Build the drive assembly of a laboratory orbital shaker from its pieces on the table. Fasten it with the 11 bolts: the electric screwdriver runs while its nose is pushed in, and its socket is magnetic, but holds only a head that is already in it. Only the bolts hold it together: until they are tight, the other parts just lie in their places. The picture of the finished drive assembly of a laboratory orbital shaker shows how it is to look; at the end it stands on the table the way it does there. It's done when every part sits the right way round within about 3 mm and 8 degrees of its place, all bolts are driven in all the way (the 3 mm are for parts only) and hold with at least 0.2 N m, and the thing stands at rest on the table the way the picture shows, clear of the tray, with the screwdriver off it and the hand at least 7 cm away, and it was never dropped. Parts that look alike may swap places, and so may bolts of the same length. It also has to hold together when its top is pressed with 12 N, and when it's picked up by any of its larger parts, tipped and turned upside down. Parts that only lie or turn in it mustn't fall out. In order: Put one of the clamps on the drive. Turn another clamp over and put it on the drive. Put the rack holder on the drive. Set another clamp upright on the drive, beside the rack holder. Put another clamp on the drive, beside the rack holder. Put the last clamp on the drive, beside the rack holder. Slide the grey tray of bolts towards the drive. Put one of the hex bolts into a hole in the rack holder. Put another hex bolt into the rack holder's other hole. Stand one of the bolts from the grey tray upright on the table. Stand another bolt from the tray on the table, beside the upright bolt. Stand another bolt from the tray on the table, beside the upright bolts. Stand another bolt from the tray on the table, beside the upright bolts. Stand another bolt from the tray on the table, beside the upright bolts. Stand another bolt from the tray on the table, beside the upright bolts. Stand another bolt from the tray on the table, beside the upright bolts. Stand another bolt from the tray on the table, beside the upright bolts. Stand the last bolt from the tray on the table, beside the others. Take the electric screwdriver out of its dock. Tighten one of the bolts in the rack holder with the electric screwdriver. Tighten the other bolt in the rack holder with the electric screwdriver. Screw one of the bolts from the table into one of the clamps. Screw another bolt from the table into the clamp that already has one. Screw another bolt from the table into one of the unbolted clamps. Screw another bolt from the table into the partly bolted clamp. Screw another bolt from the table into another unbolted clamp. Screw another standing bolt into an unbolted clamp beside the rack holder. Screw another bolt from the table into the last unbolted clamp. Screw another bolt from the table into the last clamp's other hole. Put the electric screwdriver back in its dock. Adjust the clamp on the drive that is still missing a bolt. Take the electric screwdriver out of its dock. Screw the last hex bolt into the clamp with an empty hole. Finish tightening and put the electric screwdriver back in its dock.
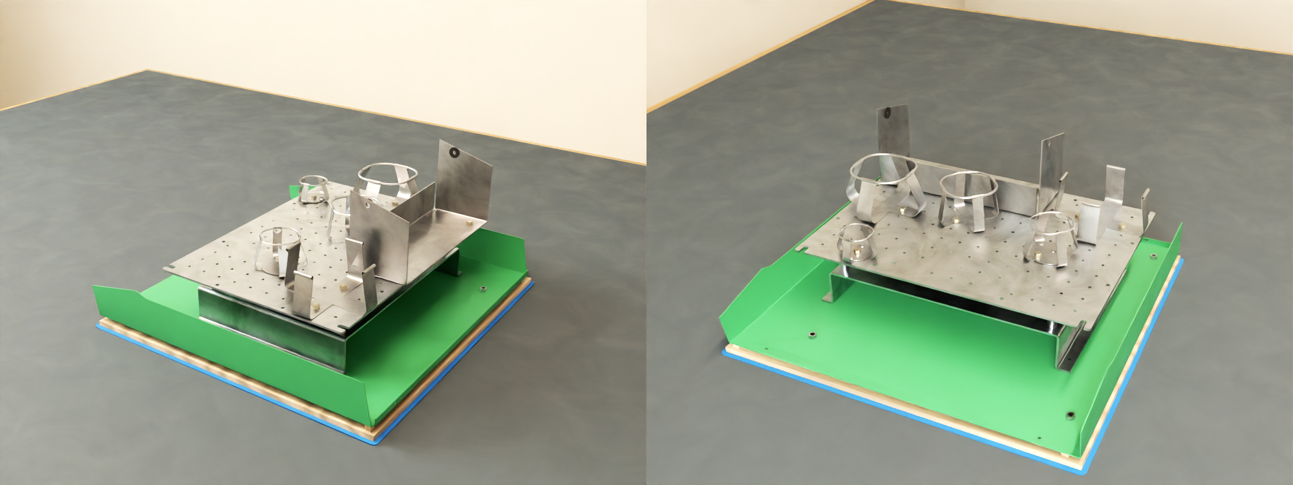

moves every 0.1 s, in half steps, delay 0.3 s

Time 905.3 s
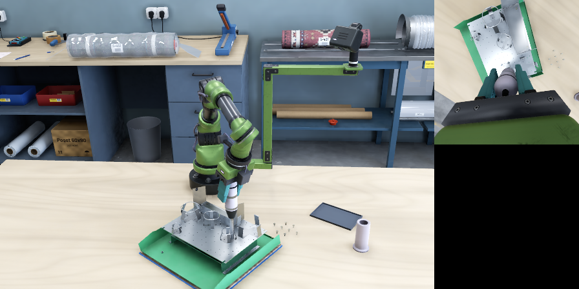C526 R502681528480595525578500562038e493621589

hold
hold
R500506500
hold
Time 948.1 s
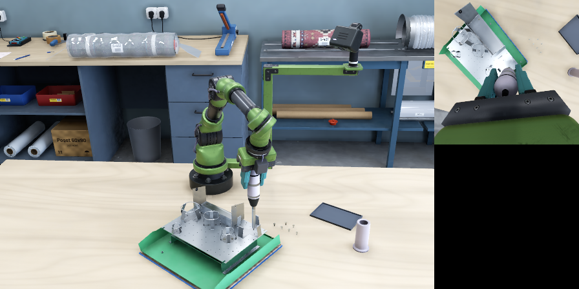C526 R519675535490595531595500530038e501621591

hold
hold
hold
hold
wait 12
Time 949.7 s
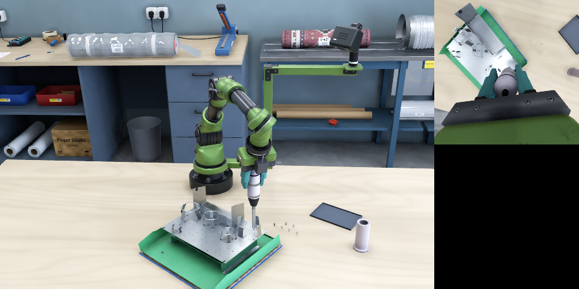C526 R519675535490595531595500530038e501621591

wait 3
R501506498
R503518497
R502516499
hold
R500498500
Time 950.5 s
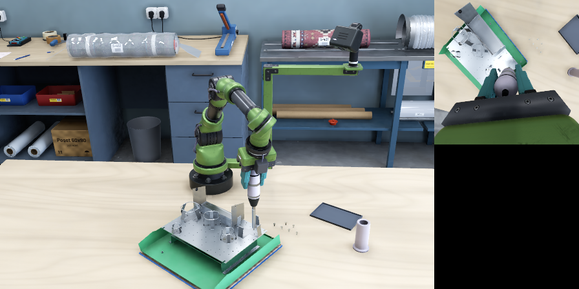C526 R519676534490595531595500530038e501621591

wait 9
R501498498
hold
hold
hold
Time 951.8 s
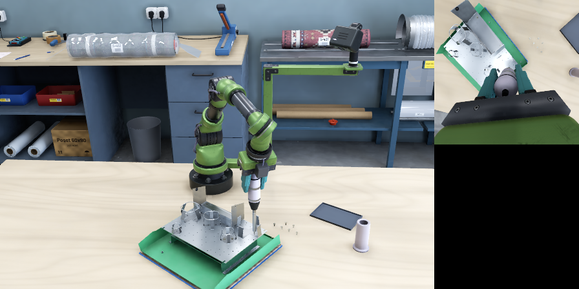C526 R520678534490595531595500530038e501621591

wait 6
R500500500
R500504500
R500504500
hold
hold
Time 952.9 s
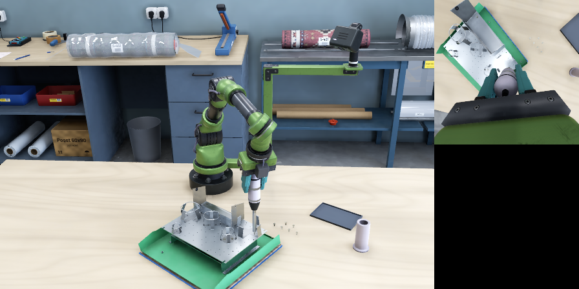C526 R520678534490595531595500530038e501622590

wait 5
R500500500
R500502500
R500504500
R500504500
hold
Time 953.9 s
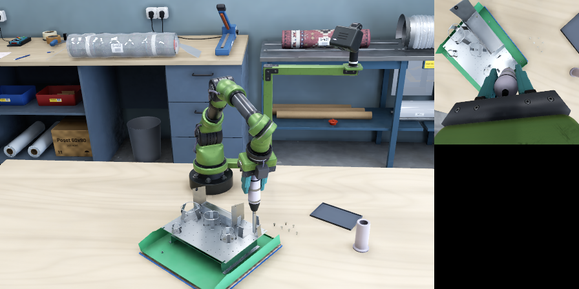C526 R520679534490595531595500530038e501622590

R500500500
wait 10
R500502500
R500504500
R500506500
R500508500
hold
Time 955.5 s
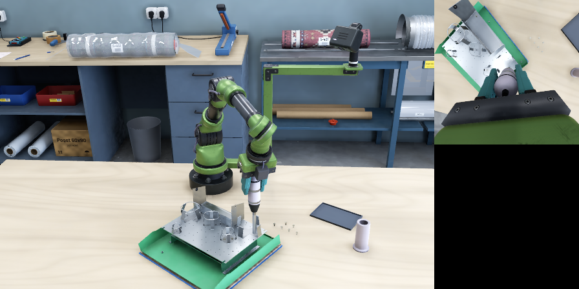C526 R520680534490595531595500530038e501622590

R500506500
hold
R500506500
hold
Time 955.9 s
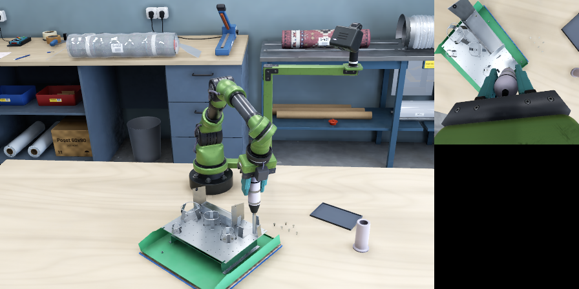C526 R520680534490595531595500530038e501622590

R500506500
R500506500
hold
R500506500
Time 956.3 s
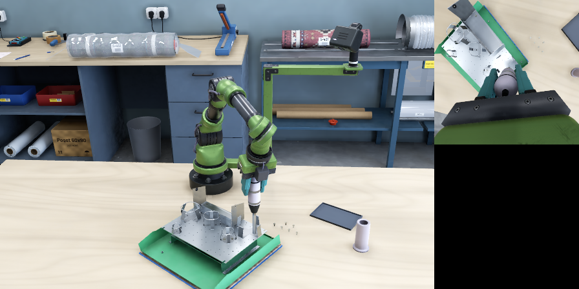C526 R520681534490595531595500530038e501622590

hold
R500506500
hold
R500506500
